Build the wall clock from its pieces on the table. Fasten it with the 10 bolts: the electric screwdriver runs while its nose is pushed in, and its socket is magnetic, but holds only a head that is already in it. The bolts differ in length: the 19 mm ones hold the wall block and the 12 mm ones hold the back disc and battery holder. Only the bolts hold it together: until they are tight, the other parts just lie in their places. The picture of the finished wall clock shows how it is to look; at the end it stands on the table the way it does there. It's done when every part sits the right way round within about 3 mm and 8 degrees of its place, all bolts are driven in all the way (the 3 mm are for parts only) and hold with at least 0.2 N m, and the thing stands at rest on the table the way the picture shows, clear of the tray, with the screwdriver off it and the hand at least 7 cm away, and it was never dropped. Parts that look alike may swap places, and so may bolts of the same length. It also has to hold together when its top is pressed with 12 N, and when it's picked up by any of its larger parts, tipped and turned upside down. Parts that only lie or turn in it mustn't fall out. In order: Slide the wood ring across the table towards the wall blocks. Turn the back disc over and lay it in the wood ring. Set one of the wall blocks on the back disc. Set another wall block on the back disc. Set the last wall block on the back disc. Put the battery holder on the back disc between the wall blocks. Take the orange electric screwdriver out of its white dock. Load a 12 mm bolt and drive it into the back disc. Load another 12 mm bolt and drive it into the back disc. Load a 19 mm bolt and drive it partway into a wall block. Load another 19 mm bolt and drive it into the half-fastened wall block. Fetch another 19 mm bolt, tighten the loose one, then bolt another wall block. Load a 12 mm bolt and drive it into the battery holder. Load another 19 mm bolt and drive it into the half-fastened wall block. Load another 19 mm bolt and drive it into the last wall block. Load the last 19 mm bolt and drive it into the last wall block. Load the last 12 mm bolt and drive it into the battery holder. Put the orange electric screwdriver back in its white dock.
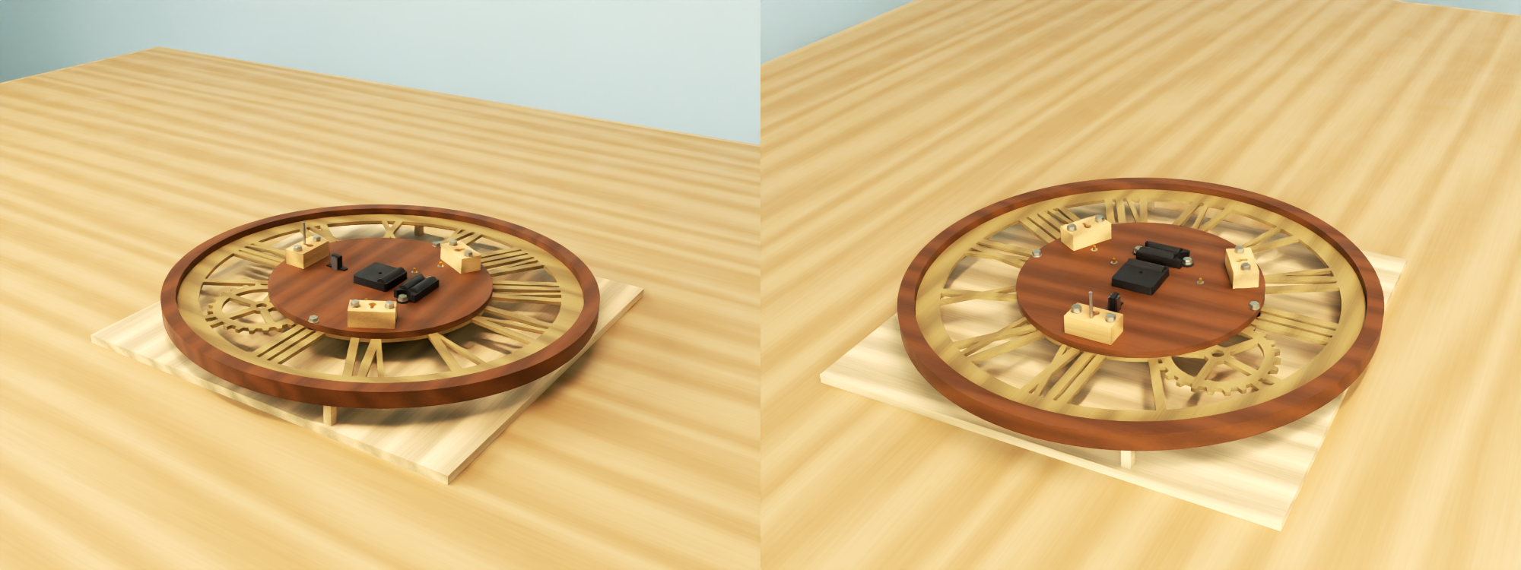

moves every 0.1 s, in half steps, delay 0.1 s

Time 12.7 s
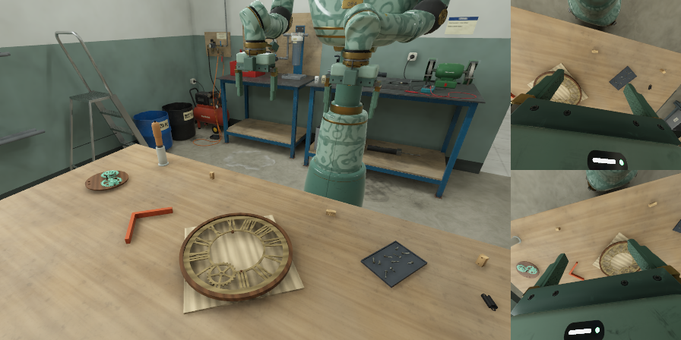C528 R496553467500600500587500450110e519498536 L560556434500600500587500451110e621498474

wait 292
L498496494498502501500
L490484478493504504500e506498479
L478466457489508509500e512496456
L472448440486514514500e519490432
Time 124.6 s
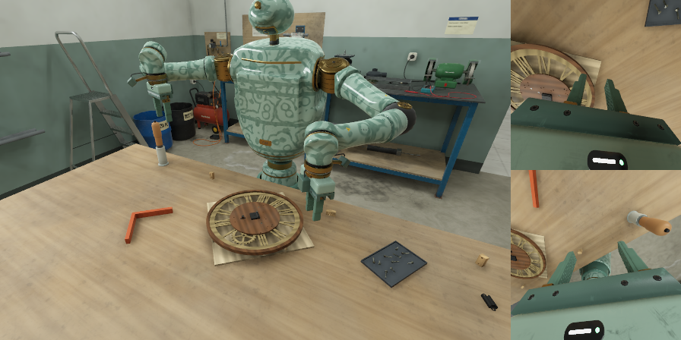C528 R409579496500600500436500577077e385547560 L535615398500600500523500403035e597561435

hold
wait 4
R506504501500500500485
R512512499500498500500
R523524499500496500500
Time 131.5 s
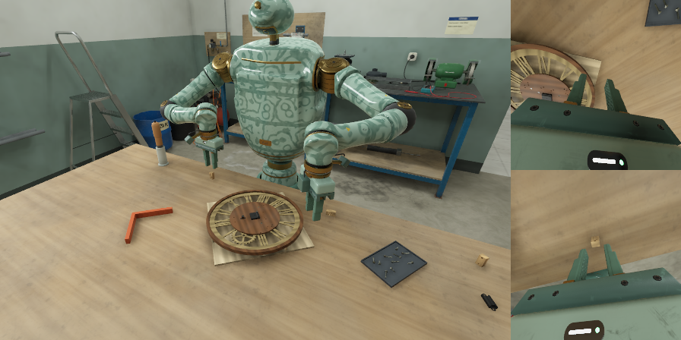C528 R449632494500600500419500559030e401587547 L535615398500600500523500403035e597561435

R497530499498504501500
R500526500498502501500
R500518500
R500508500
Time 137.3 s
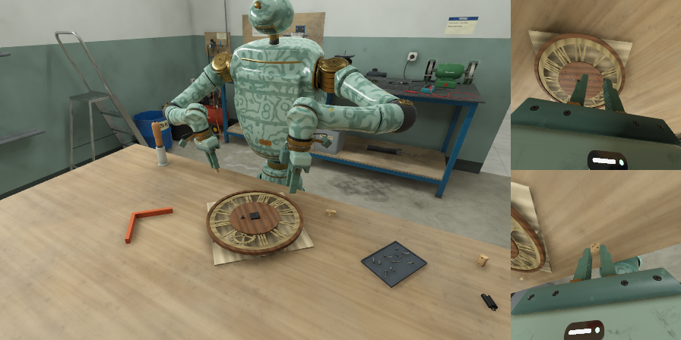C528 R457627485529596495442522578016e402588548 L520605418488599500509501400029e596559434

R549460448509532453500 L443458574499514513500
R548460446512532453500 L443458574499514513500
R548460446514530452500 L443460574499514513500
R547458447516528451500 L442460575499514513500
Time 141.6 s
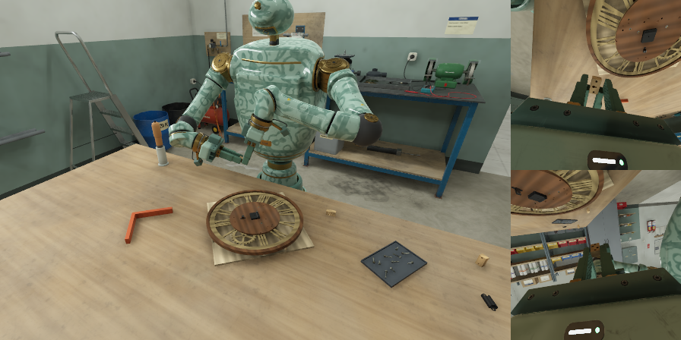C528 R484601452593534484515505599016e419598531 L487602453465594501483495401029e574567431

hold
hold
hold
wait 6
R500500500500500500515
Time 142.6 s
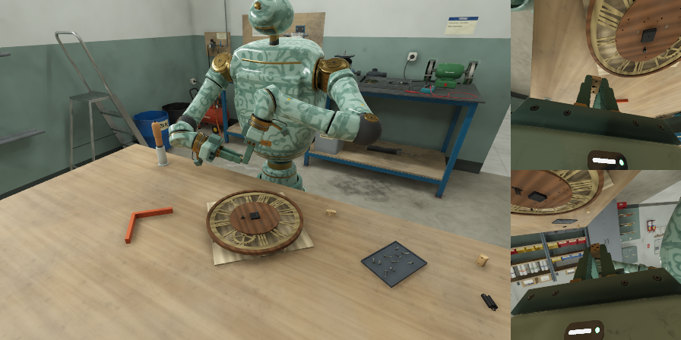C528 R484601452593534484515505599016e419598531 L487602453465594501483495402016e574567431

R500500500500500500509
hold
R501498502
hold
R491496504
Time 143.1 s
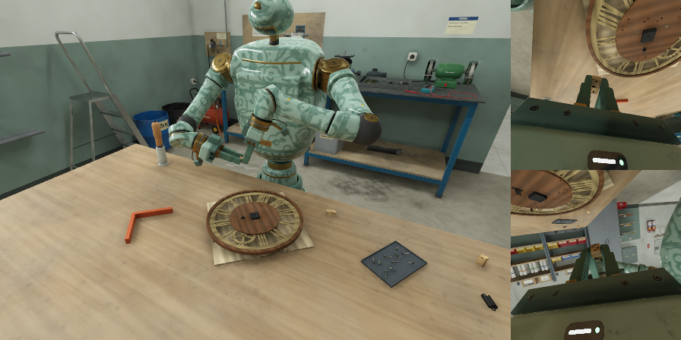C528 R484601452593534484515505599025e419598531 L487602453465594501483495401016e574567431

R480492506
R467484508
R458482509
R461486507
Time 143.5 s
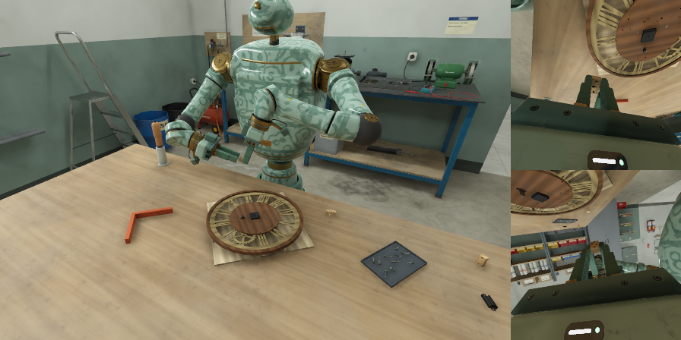C528 R479599453593534484515505599025e415596533 L487602453465594501483495401016e574567431

R472490504
R488494503498500501500
hold
R501498502
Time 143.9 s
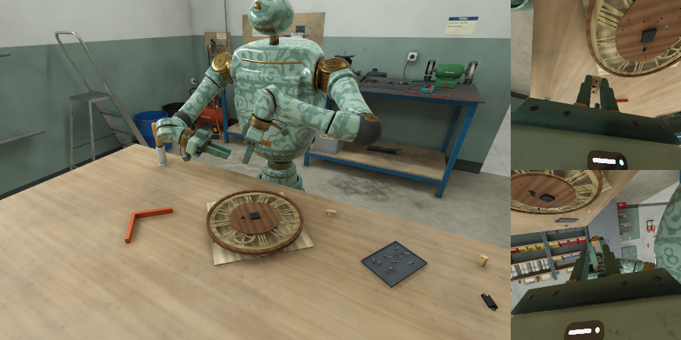C528 R474597454593534484515506599025e413595534 L487602453465594501483495401016e574567431

hold
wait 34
L502500499500498500500
L506504491502494499500
L512510478504488495500
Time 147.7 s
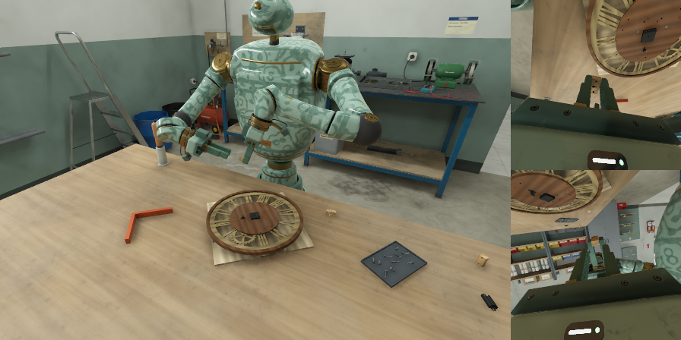C528 R474597454592534484515506599025e413595534 L488602452465594501485496401016e574567431

L521518459508476490500
L530526444510466486500
L537532430511460483500
L542536422509454482500
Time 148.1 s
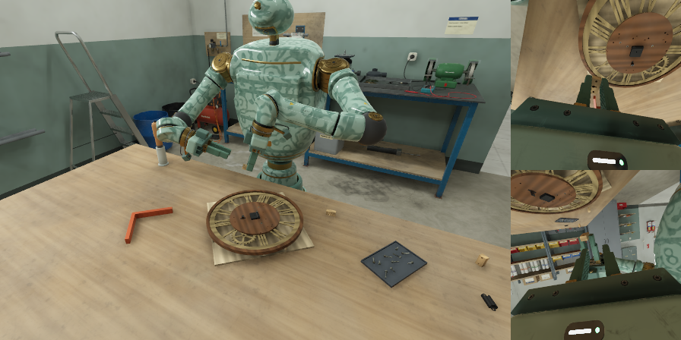C528 R474597454592534484515506599025e413595534 L493607442473596501504502400016e579566431

L542534419509450482500
L540532420507450481500
L539534421504450481500
L538536427502452482500
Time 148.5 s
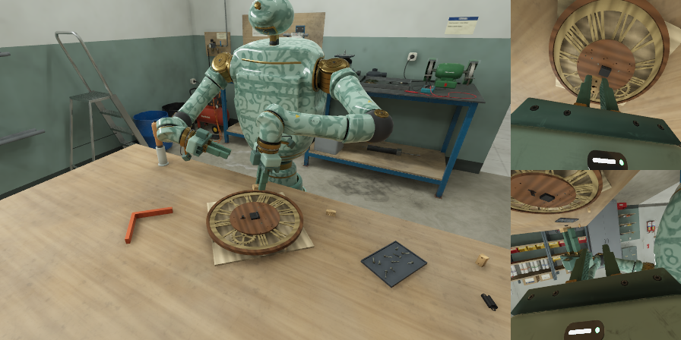C528 R474597454592534484515506599025e413595534 L501614425486599500541506409016e581564431

L532536440502458484500e492508503
L525536455501466487500
L516532473499476491500
L507526486498486494500
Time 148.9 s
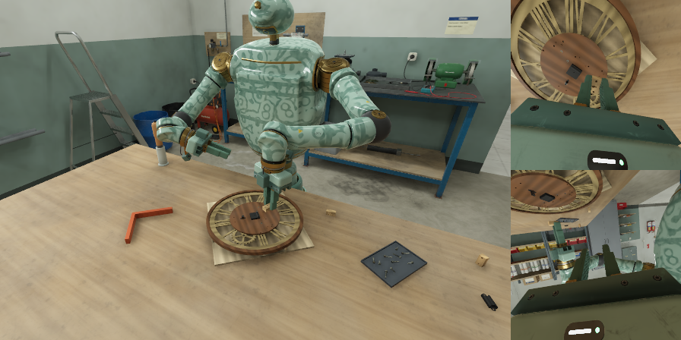C528 R474597454592534484515506599025e413595534 L507622413496600500564503424016e579565431

L502518496499494498500
L500510500
hold
hold
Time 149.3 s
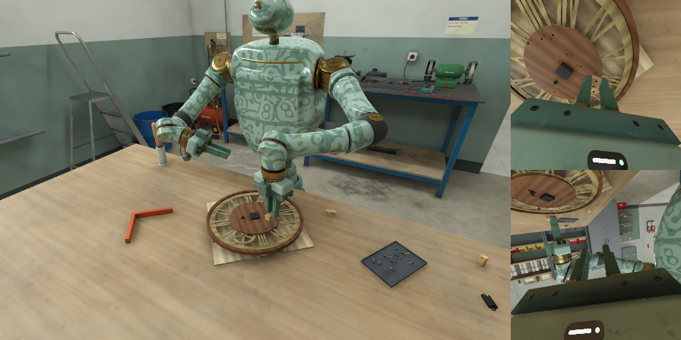C528 R474597454592534484515506599025e413595534 L508626411499600499569500428016e578567432

hold
L501500502
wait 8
L500500500
L500504500
L499512498
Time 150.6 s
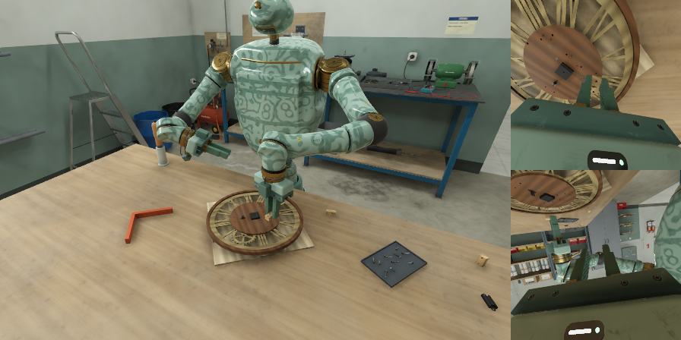C528 R474597454592534484515506599025e413595534 L508627411499600499569501428016e578568432

L498520497
L498524497
L496524498
L497520499
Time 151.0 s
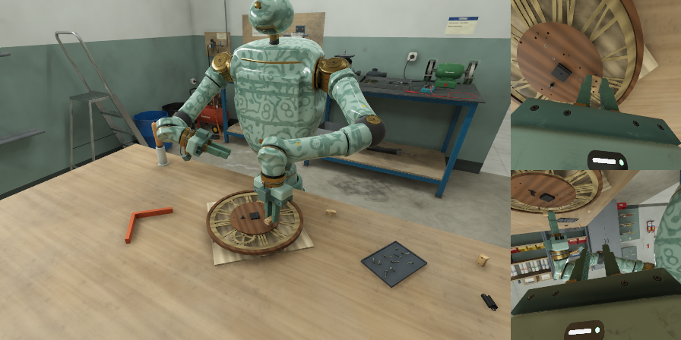C528 R474597454592534484515506599025e413595534 L507631410499600500569501428016e577570432

L500516500499500498500
L500510500
L500506500500500500500
R500500500
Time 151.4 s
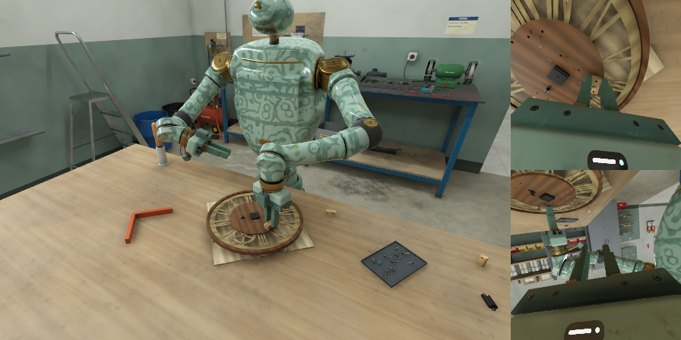C528 R474597454592534484515506599025e413595534 L507634410499600499569500428016e576571433

hold
hold
hold
hold
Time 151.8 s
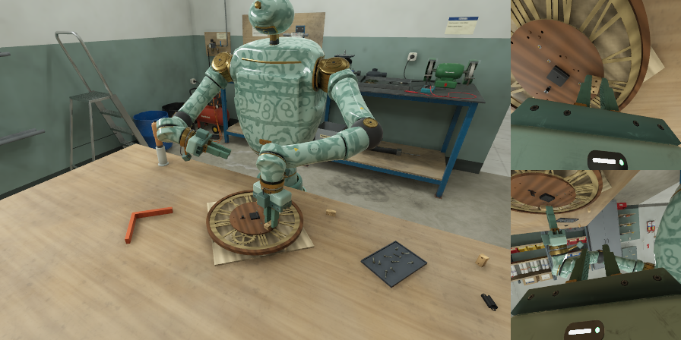C528 R474597454592534484515506599025e414595534 L507634410499600500569500428016e576571433

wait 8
L500502500500500500515
L500502500500500500507
hold
hold
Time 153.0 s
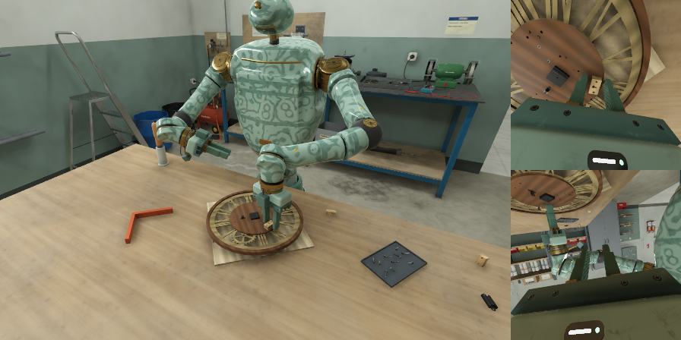C528 R474598454592534484515506599025e413595534 L507635410499600500569500428023e576572433

hold
L500494500
L500488500
L500480500
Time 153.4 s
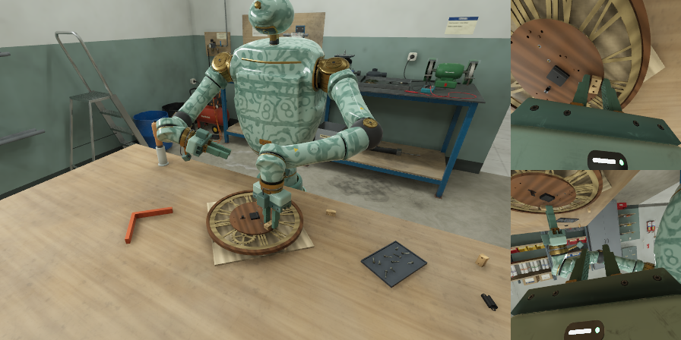C528 R474597454592534484515506599025e413595534 L507634410499600500569500428023e576571433

L500470500
L503462501
L504458499
L503466501
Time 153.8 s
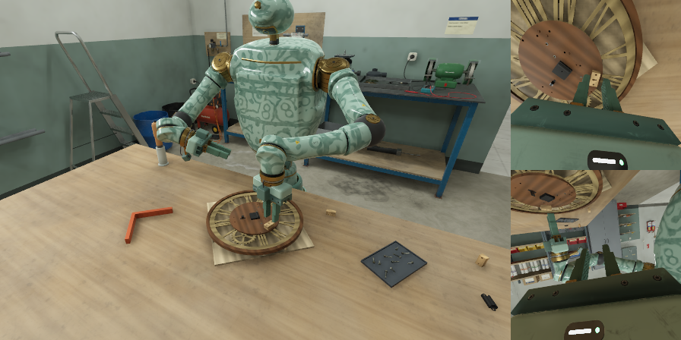C528 R474597454593534484515506599025e413595534 L507627410499600499569500428023e577568432

L499476503
L499488503
hold
hold
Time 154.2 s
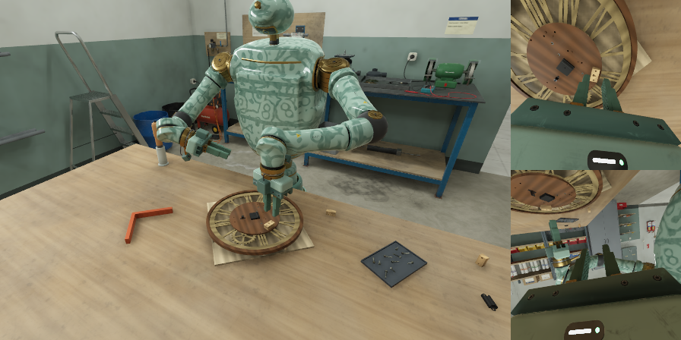C528 R474597454592534484515506599025e413595534 L507623410499600500569500428023e577565431

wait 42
L501496502500498500539
L504490502
L513486506500496500500
L528484510500490500500
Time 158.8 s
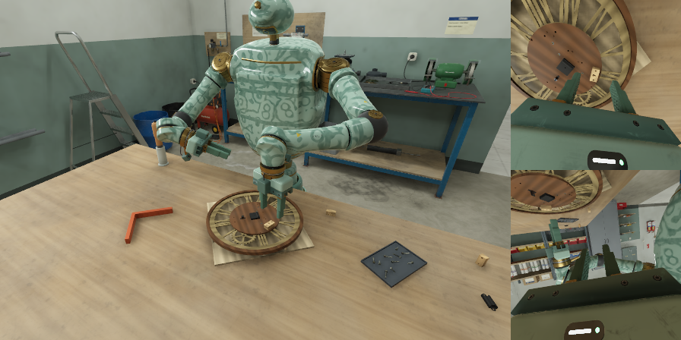C528 R474597454593534484515506599025e413595534 L508622410499600500570500429062e579564431

L548488518500486500500
L569494528500482500500
L585500534502478499500
L592500537502476499500
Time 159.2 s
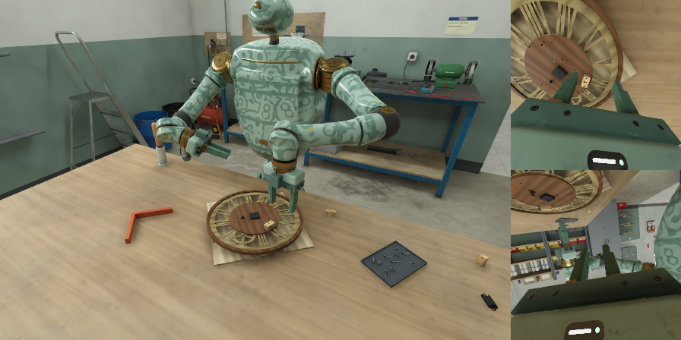C528 R474597454593534484515506599025e413595534 L520620415499600499578500437062e593562434

L594500540502476499500
L594502540502478499500
L596504539502478499500
L595506538502476499500
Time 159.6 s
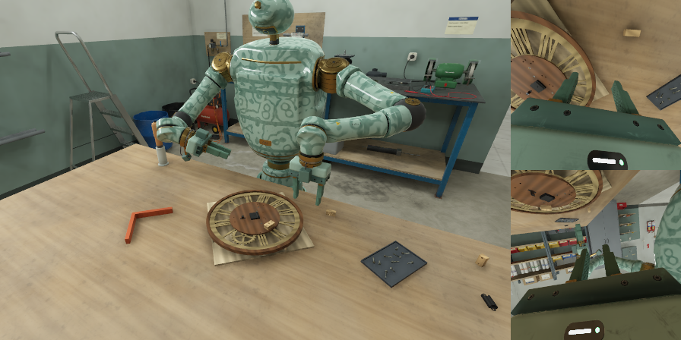C528 R474597454593534484515506599025e413595534 L540620423500600499588500452062e612557443

L583508534502478499500
L564514524502482499500
L543520517500486500500
L521524510500492500500
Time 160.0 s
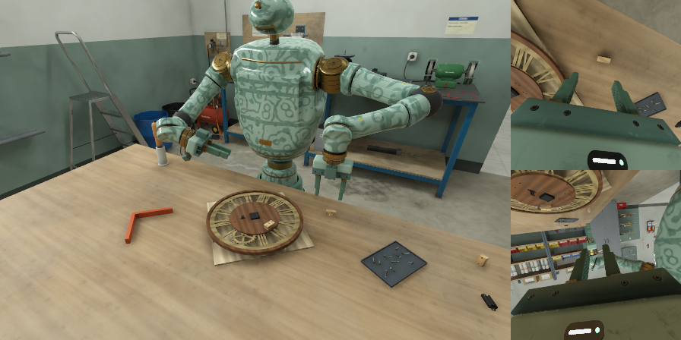C528 R474597454593534484515506599025e413595534 L555622428500600499593500464062e623553450

L508522504
L503516501502498499500
L501508502
L501502502500500500500
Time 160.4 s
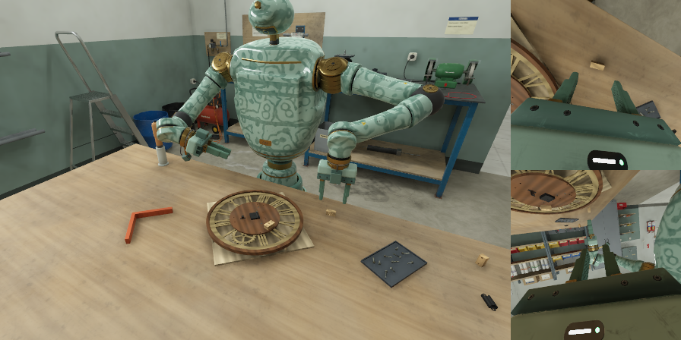C528 R474597454592534484515506599025e413595534 L558627430500600500595500468062e624553452

hold
hold
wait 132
L499502503500500500483
L501506504
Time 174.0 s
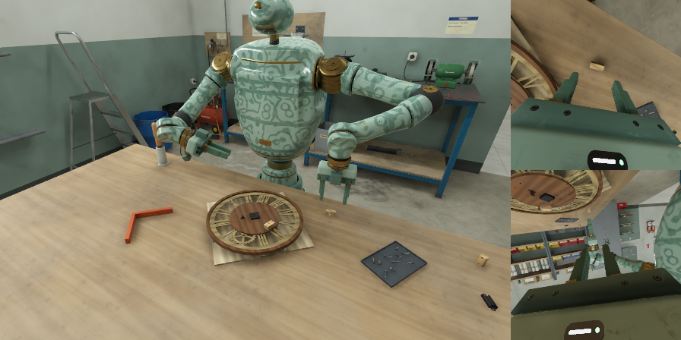C528 R474597454592534484515506599025e413595534 L558627430500600500595500468062e624553452

L502514506500502500500
L503528508500504500500
L504538509500506500500
L504542509
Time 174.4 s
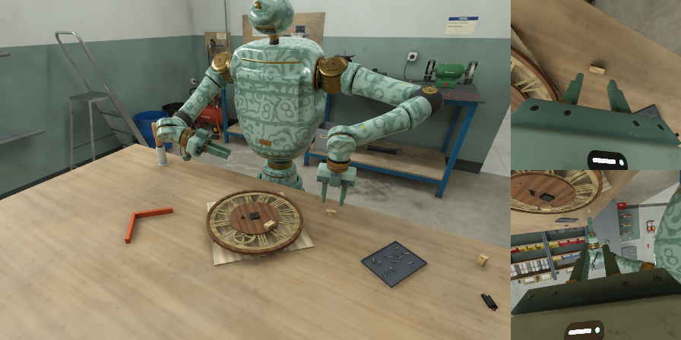C528 R474597454592534484515506599025e413595534 L558631431500600500594500467045e624554452

L503538508498504501500
L502530506
L501522502500502500500
L500516500
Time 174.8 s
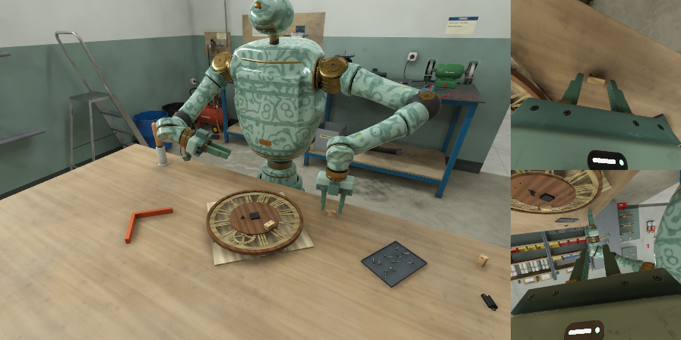C528 R474597454592534484515506599025e413595534 L559640432500600500593500464045e623557452

L500510500
hold
hold
L501498502500500500460
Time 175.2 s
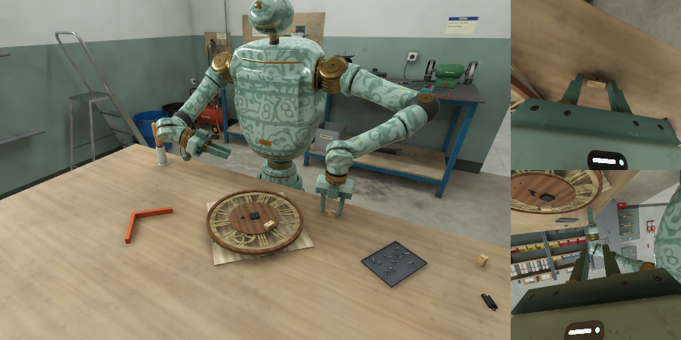C528 R474597454592534484515506599025e413595534 L559642432500600500593500464045e622558451

L500498500500500500460
L498500501500500500490
L498500501500500500490
L501500502500500500490
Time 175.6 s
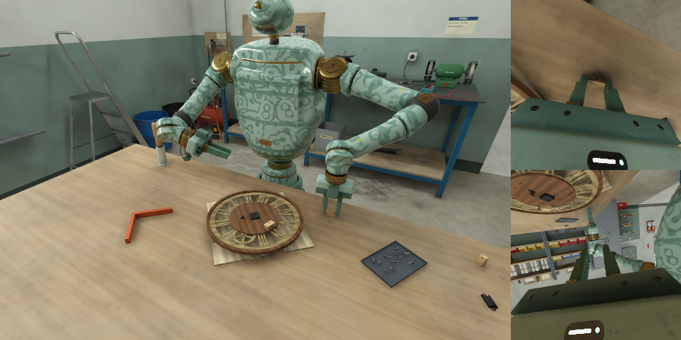C528 R474597454592534484515506599025e413595534 L559642432500600500593500464030e622558451

hold
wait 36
L500498500
L498490501
L494482502499498503500
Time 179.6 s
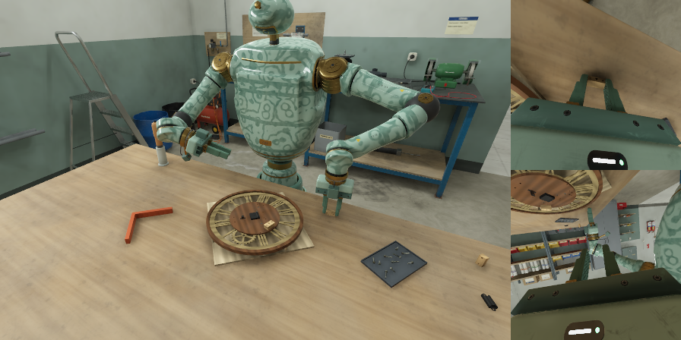C528 R474597454592534484515506599025e413595534 L559642432500600500593500464030e622558451

L485472503500494507500
R500498500500502500504 L472464504502490513500
R497498502503506501500 L448462506503486522500
R494498506505512504500 L429462509504482528500
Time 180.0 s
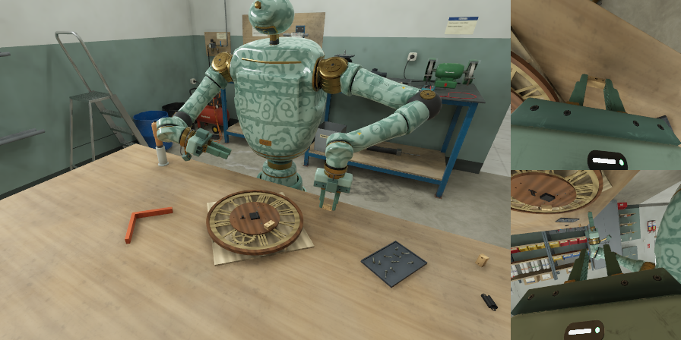C528 R474597454592535482517505598029e413595535 L552634433490599500595510470030e623556452

R490500507511522505500 L412464513507478532500
R486498507515532504500 L400466516509478535500
R479496509518542505500 L392466519510478537500
R475494509521548506500 L388466519512478535500
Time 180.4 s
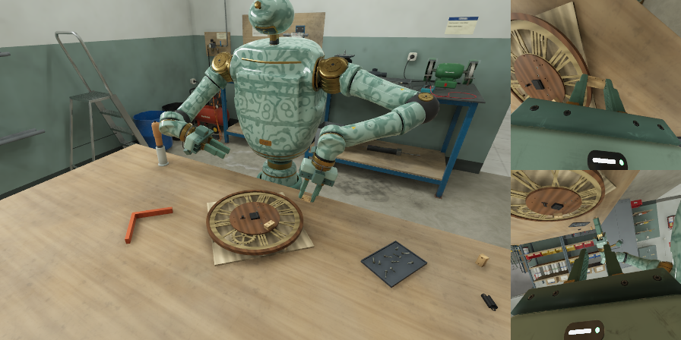C528 R470597456584541466539496592029e409595543 L531627436466594503593534488030e619559449

R473494511521552503500 L390468518512478535500
R474496512519554499500e482498553 L391468517513480534500
R474496512517554496500 L391466517514480536500e458528477
R473494511516556494500 L391466517516480535500
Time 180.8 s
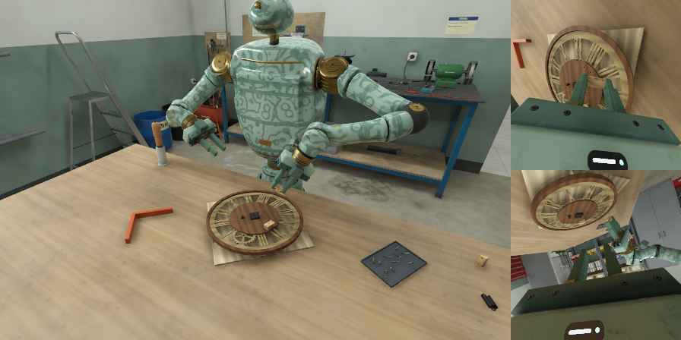C528 R464596458565548442572484568029e404594554 L508620440443582505582557506030e611566444

R472492512513556494500 L393464516516482535500
R472492512511556491500e513516534 L393462516518482534500
R473494511507556488500 L396462517519484535500
R475496509504556488500 L395460519521484534500
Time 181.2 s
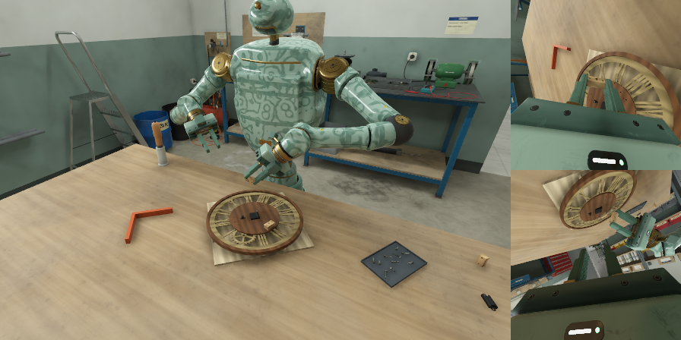C528 R458595460540550423592474531029e406597562 L485612443424564506564573525030e599574441

R476498504502552489500 L396462517521486534500
R479500497502546489500 L398462513521486534500
R487506487499534491500 L407466512520488530500
R496512479498524494500 L420472513517492525500
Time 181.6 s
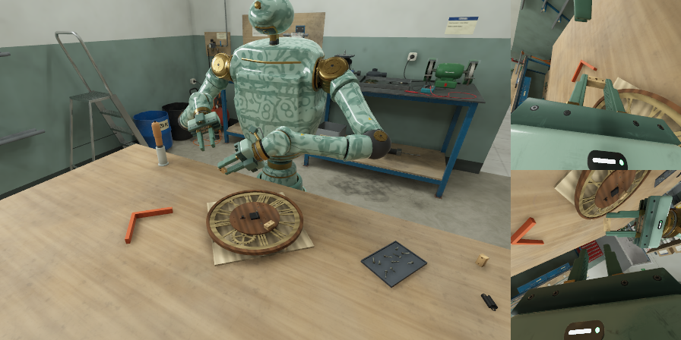C528 R454594461518548414594467502029e413603563 L465605446411546507544580541030e588583441

R502514477 L445482511512494518500
R503512479500504500500 L467488505508496512500
R502508484500502500500 L485494503
R502506492
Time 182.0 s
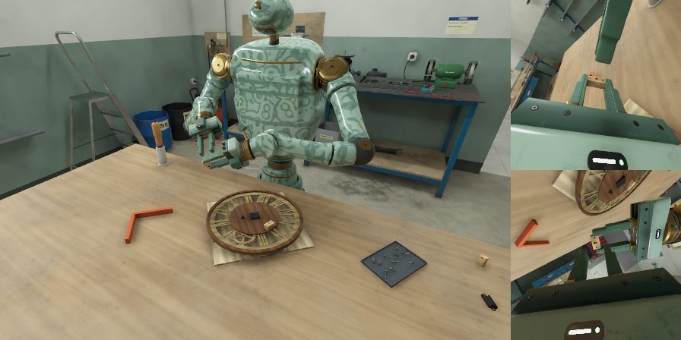C528 R454597456512548413594465494029e419607560 L455601448406535507534581549030e578590444

R502502496
hold
hold
hold
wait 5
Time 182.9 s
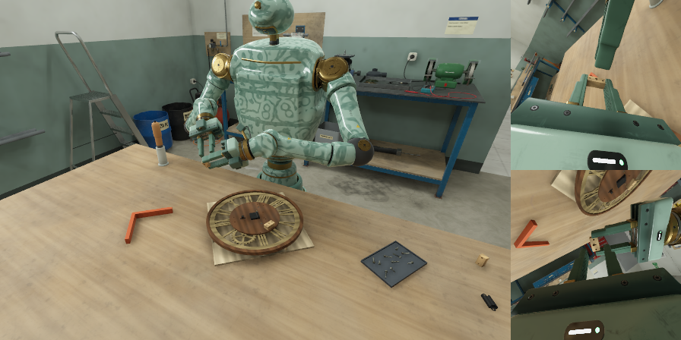C528 R454598455512548413593465494029e420608559 L455601448406535507534581549030e578590444

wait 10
R499500498
R500504493
R501508487
R504510481501502497500
R503512476499502496500
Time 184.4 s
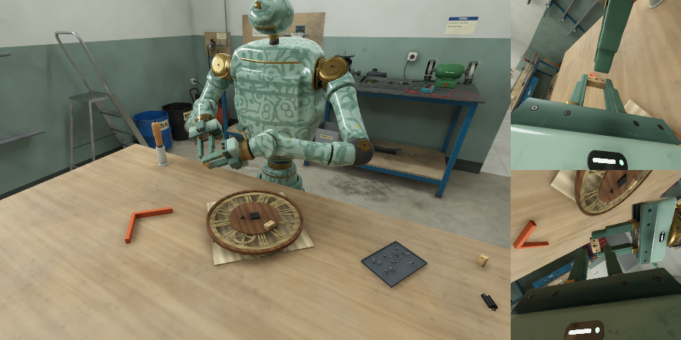C528 R454599453512548413593465494029e421608558 L455601448406535507534581549030e578590444

R503514479
R502512484
R502506489
R503502493
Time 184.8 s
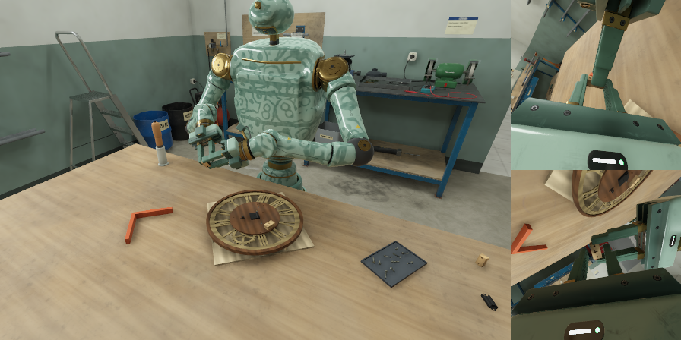C528 R454602449512547413593463493029e423609556 L455601448406535507534581549030e578590444

hold
hold
R498498501500500500471
hold
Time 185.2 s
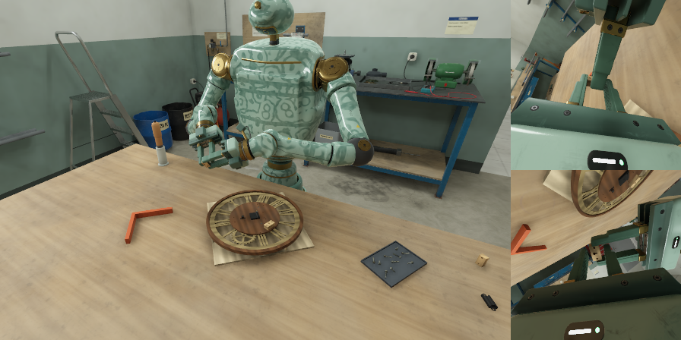C528 R455602448512547413593463493029e423609555 L455601448406535507534581549030e578590444

hold
hold
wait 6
L501500502500500500514
L501500502500500500509
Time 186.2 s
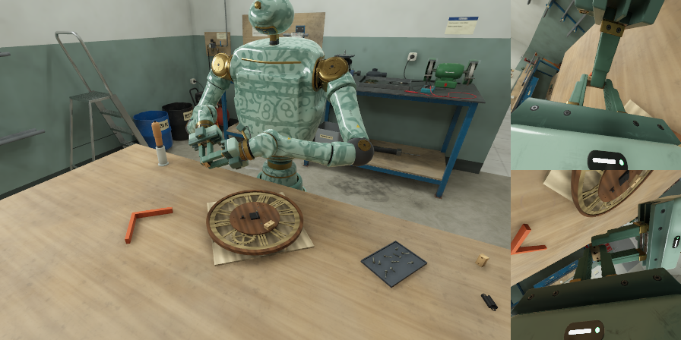C528 R454602448512547413593463493016e423609555 L455601448406535507534581549030e578590444

hold
hold
L503498501
L511494498
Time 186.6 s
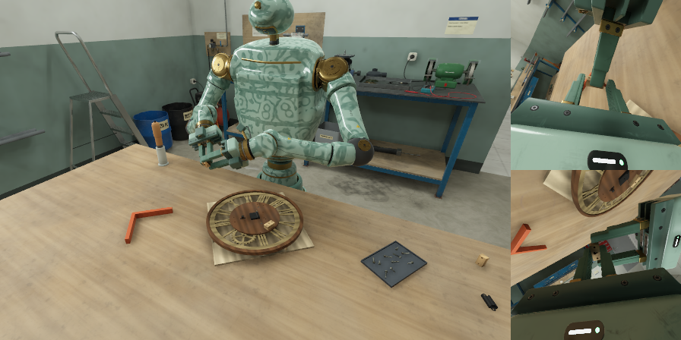C528 R454602448512547413593463493016e423609555 L455601448406535507534581549039e578590444

L522490497
L539484498
L545480499
L536484500
